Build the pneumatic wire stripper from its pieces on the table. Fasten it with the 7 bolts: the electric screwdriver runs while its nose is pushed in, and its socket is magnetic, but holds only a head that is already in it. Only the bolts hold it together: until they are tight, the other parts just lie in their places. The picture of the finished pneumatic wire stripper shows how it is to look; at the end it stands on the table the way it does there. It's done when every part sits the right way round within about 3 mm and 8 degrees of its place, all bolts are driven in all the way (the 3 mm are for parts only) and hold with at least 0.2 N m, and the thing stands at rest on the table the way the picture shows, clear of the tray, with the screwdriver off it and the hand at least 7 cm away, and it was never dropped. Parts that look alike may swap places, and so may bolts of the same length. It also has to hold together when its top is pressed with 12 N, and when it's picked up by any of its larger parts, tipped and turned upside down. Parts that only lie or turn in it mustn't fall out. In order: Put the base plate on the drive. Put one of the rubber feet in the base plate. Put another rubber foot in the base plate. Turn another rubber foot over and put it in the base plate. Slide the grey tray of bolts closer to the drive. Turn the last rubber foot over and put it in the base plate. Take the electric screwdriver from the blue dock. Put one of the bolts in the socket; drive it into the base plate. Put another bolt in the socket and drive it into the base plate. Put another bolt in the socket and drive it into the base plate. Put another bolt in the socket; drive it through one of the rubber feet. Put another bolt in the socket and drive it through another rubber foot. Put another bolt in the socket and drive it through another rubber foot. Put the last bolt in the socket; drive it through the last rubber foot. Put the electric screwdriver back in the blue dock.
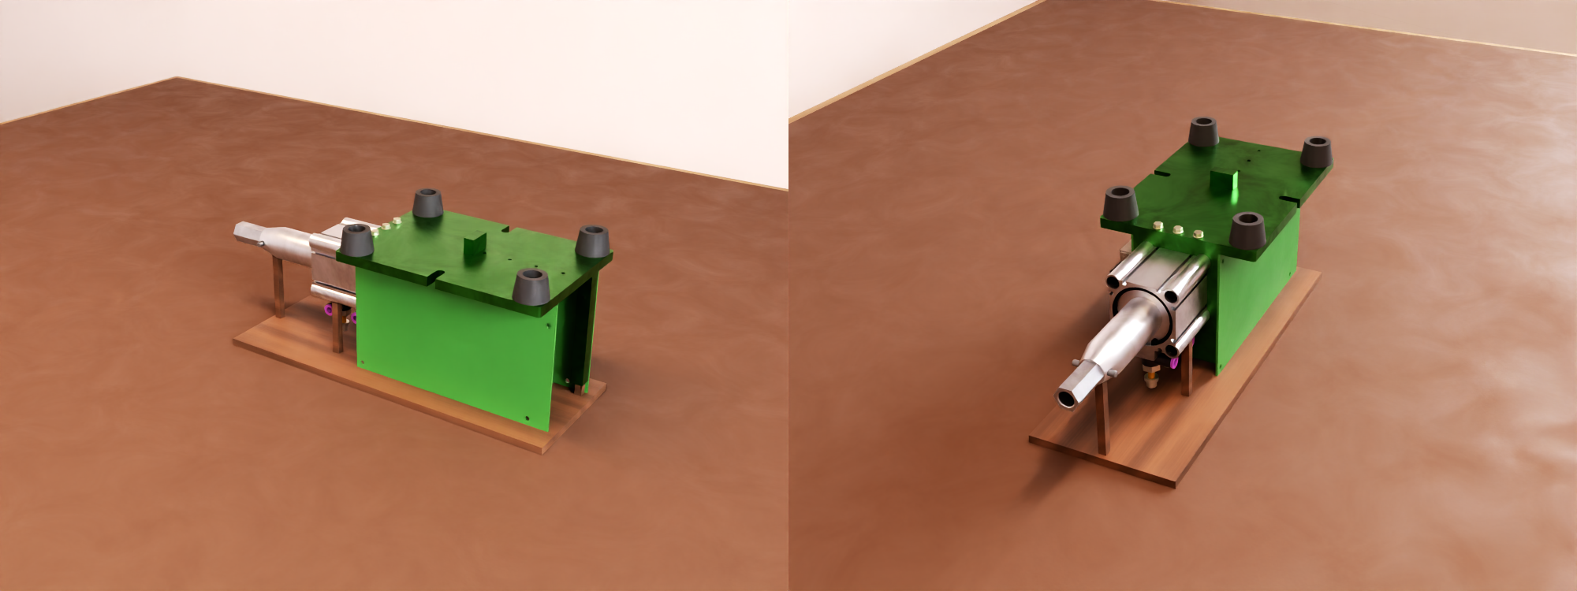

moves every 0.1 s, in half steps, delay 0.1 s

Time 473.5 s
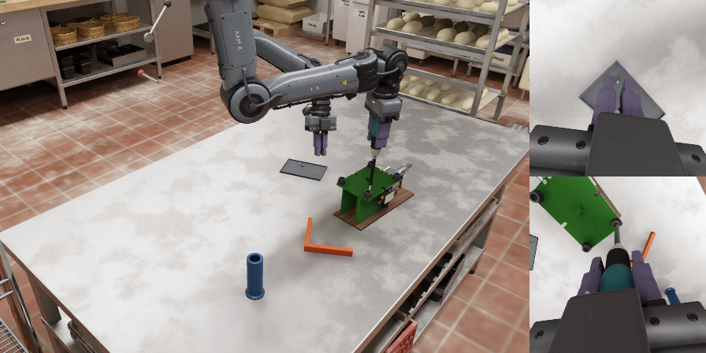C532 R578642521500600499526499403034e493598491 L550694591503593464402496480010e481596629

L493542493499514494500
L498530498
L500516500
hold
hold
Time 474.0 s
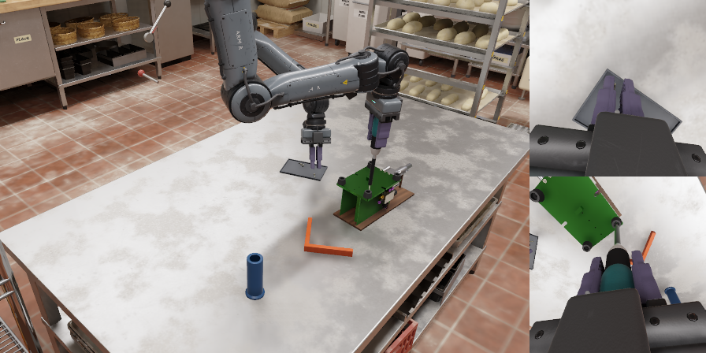C532 R578642521499600499526499403034e494598491 L548704589503592462400501494010e485596628

hold
hold
hold
hold
hold
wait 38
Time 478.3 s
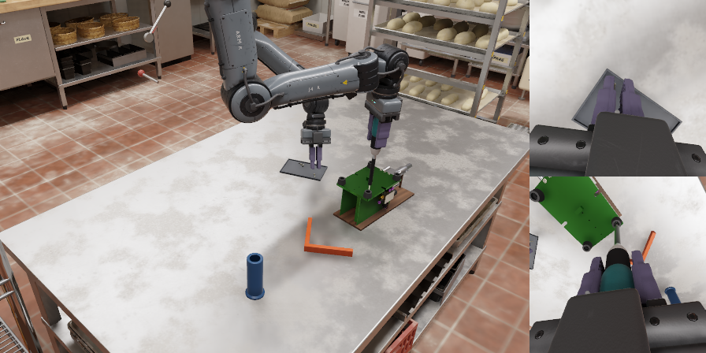C532 R578642522499600499526499403034e494598491 L548704589503592462400501494010e484596628

hold
hold
hold
hold
hold
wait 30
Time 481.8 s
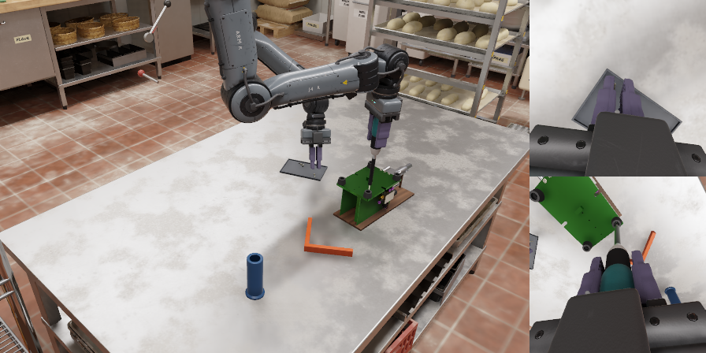C532 R578642522499600499526499403034e494598491 L548704589503592462400501494010e484596628

hold
hold
hold
hold
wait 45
R500504500 L502508500
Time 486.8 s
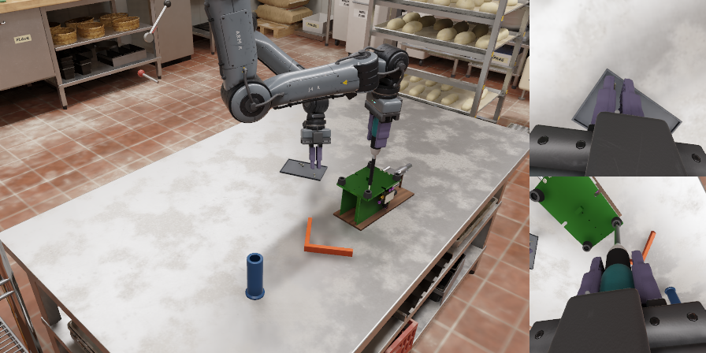C532 R578642522499600499526499403034e494598491 L548704589503592462400501494010e484596628

R498512502 L502520500
R498516502 L502526498500498500500
R498516502 L502528496
R498512500 L502522496
R500508500 L500514498
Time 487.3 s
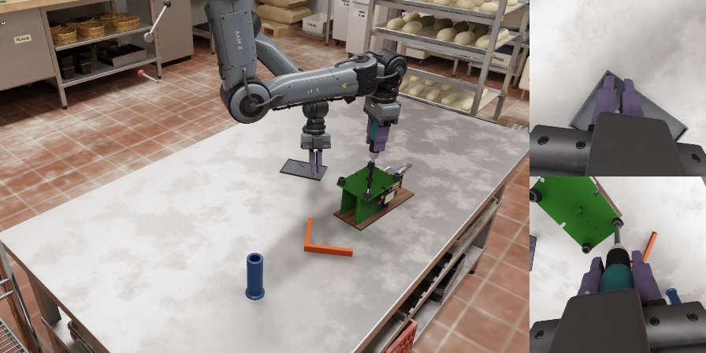C532 R577646522499600499526499403034e493598491 L548709588504592462400501493010e488596626

R500506500 L500510500
R500510502 L500508500
L500506500
L500502500
hold
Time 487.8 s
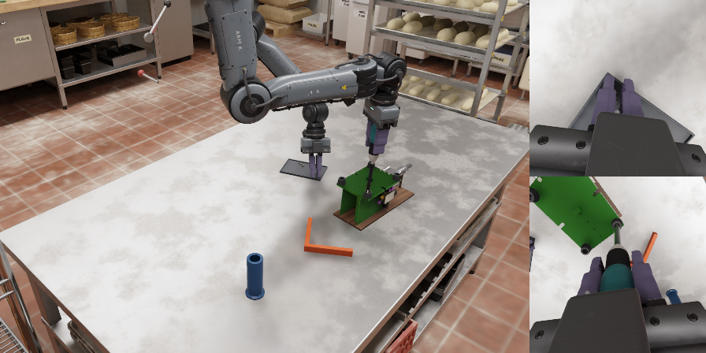C532 R577647522499600499526499403034e493598491 L548712588504592462400501493010e491596625

R500502500
R498502498
hold
hold
hold
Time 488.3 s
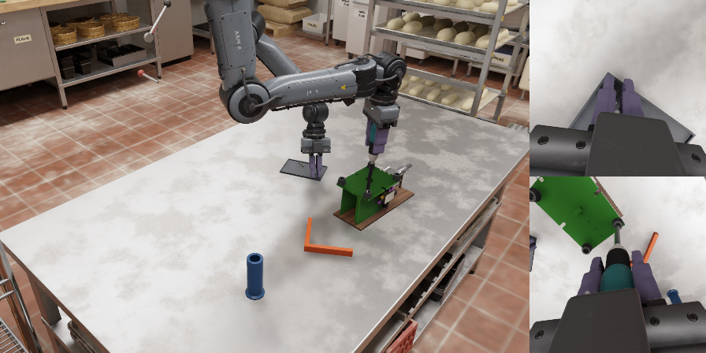C532 R577647522499600500526500403034e493598491 L548712588504592462400501493010e491596625

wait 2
R500502498
R500492498
R500486498
R500482500
R502482500
hold
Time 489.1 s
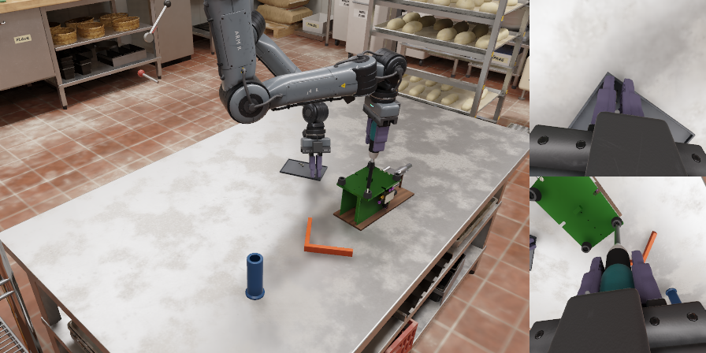C532 R577644522499600499526499403034e493598491 L548712588504592462400501493010e491596625

R500496500
hold
hold
hold
hold
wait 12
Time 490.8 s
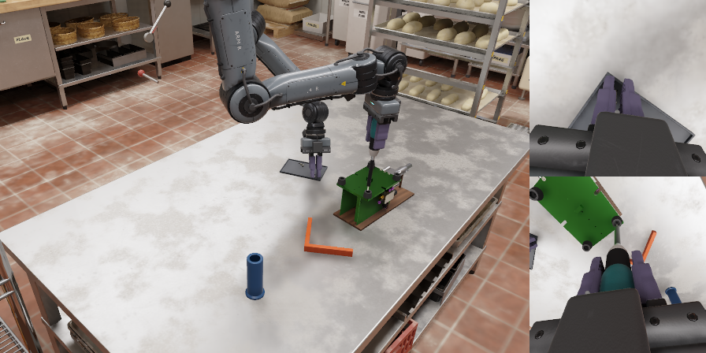C532 R577643522499600499526499403034e493598491 L548712588504592462400501493010e491596625

hold
hold
hold
hold
hold
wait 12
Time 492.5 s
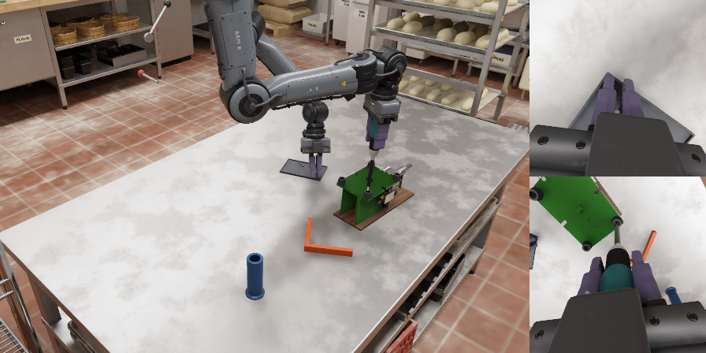C532 R577643522499600499526499403034e493598491 L548712588504592462400501493010e491596625

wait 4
R502500500
R502508500
R502514500
R500514500
R500510500
R500510500
